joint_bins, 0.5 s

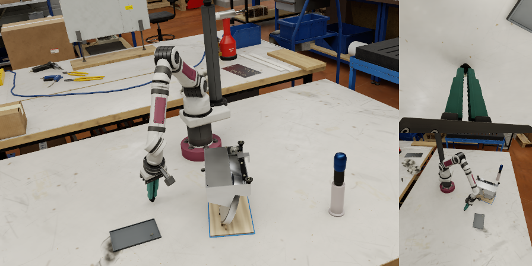R joints 38 46 100 -38 58 128, 246 -280 35, -35 -9 -93, 27 -96 0, 6. Camera 1382 -471 818, -85 29 -45, 37 92 -10

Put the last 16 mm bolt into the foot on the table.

128 130 128 128 126 129 0
